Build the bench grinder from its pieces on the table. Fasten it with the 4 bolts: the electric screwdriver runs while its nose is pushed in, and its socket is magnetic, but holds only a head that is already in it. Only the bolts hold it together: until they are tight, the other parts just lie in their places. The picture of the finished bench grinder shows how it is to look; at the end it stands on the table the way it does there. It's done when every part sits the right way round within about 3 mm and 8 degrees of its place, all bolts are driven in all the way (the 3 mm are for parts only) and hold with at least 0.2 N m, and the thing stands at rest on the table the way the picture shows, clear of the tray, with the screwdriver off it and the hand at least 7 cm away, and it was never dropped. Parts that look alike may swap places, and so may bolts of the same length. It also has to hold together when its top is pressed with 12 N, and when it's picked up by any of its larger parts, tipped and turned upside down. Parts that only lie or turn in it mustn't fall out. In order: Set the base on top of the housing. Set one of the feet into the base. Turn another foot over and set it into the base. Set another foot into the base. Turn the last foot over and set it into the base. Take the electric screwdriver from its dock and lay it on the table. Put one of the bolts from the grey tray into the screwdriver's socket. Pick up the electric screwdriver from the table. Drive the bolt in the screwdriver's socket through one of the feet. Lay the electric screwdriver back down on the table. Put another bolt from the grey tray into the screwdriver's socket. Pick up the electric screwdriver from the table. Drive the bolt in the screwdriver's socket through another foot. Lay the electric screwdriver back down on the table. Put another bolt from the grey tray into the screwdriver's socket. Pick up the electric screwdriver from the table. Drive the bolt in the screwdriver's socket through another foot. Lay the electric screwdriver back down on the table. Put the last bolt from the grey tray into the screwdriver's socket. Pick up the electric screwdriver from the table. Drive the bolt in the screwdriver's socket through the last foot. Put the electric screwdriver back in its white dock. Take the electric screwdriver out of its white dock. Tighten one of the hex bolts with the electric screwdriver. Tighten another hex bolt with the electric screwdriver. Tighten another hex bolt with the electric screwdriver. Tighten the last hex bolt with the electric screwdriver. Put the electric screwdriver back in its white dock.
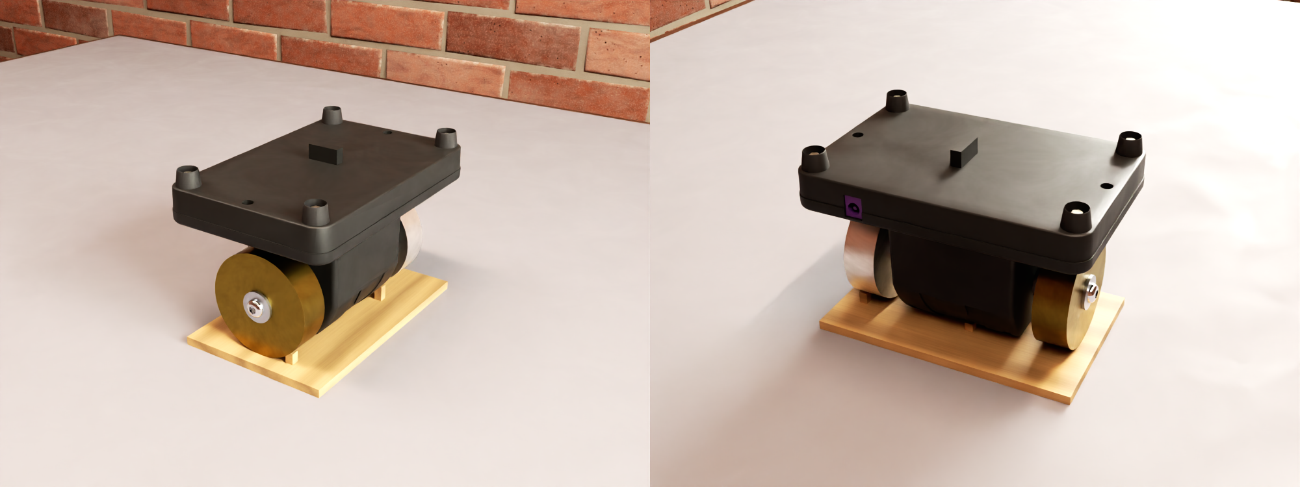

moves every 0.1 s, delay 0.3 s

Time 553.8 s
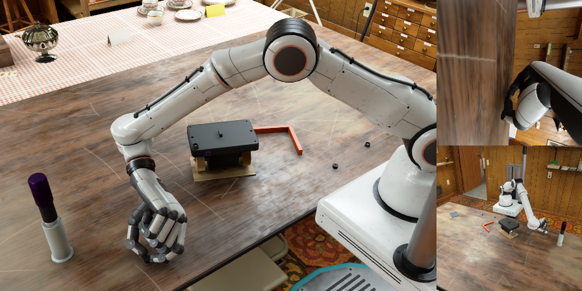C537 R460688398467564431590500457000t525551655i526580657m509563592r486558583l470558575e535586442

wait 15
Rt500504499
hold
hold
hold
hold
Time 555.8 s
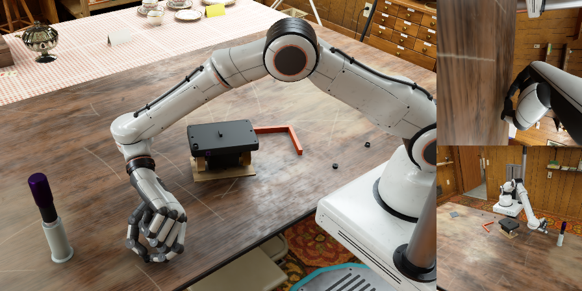C537 R460688398467564431590500457000t525551655i526580657m509564591r486560582l469558574e535586442

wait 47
R502497500
R502495500501499499500
R504493502504498498500
R506493504507497497500
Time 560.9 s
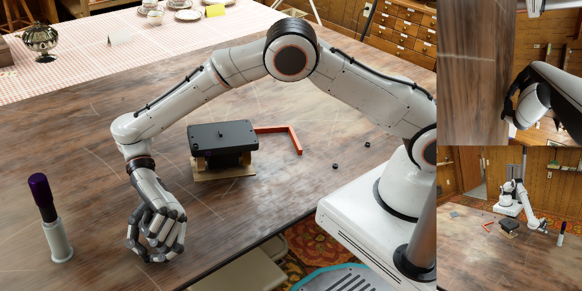C537 R460688398467564431590500457000t525551655i526580657m509564591r486560582l469558574e535586442

R509493505510496495500
R511494506513496493500
R512496507515496492500
R513497507516495493500
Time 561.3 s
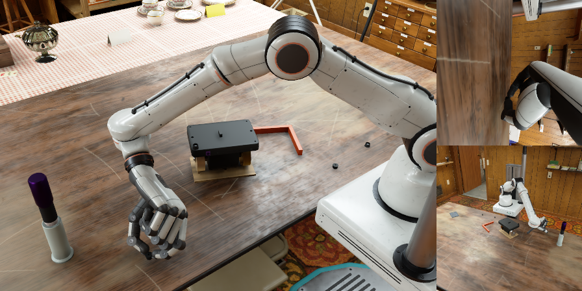C537 R462686399471569434591500460000t525551655i526580657m509564591r486560582l469558574e536584441

R512498507517495493500
R512498506518496493500
R513499506517496494500
R513498505517496494500
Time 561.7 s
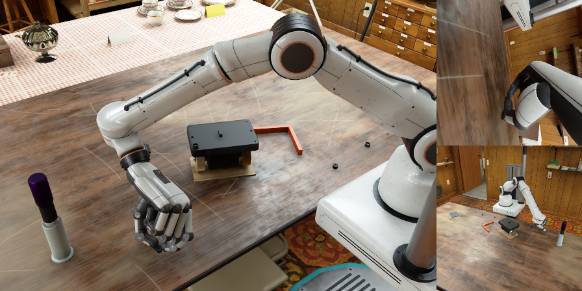C537 R467686403483584448594497465000t525551655i526580657m509564591r486560582l469558574e537582437

R512499505518496494500
R512500505518496495500
R513500505518497496500t500504498
R513499505518497496500
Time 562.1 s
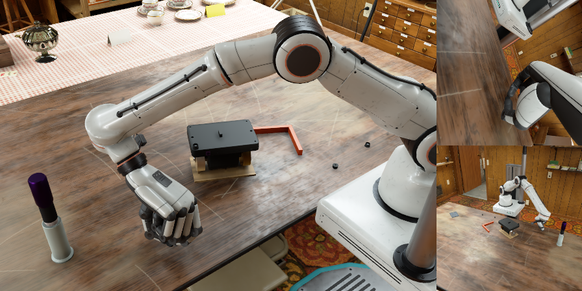C537 R473686407495596471595496470000t525551655i526580657m509564591r486560582l469558574e537581431

R512500505519497496500
R512501505519497497500
R512501504518496497500
R512501504518496497500
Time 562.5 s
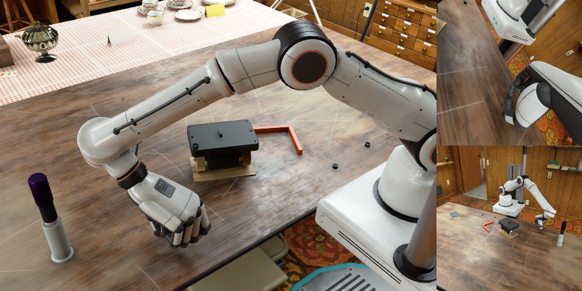C537 R480687412504600502597497475000t524551655i526580657m509564591r486560582l469558574e537581422

R511502504517497498500
R511504504516497499500
R509504503512497499500
R507505502509498499500
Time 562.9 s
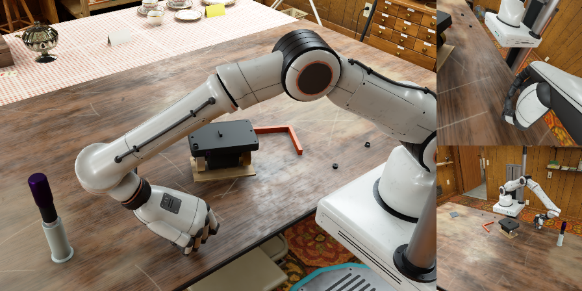C537 R484687415507596526598498479000t524551655i526580657m509564591r486560582l469558574e538582417

R504504501505499500500
R502503501502499500500
R501501500
R501501500
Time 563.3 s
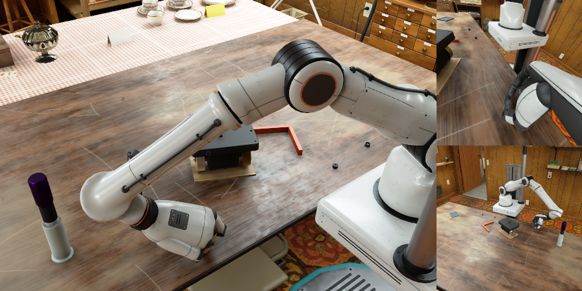C537 R488689417508589546599500483000t524551655i526580657m509564591r486560582l469558574e537585411

hold
hold
hold
hold
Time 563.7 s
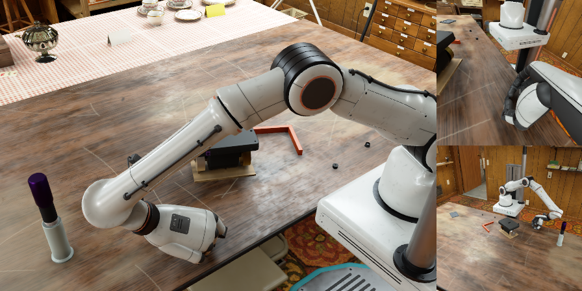C537 R488690417507588547599500484000t524551655i526580657m509564591r486560582l469558574e537585411

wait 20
Ri501495498
hold
hold
hold
hold
R501500500
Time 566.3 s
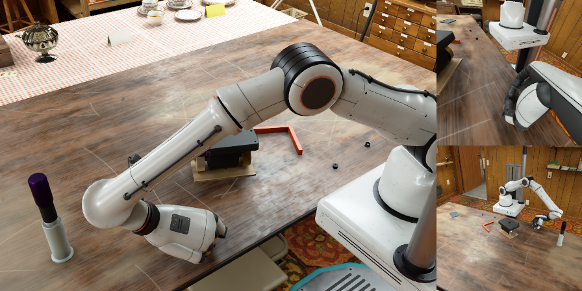C537 R488690417507588546599500484000t524551655i526580657m509564591r486560582l469558574e537585411

R501502500
R501502500
R501501501
R501501501t501504499
R501499500
